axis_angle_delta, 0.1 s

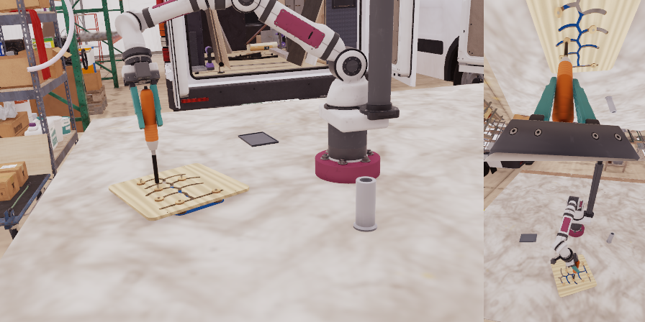R 498 42 198, -10 40 -91, -97 -24 0, 31. Camera 439 1155 443, -13 -94 -31, -99 15 -6

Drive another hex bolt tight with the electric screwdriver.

position: -0.1 0.0 0.0; gripper: 0.0
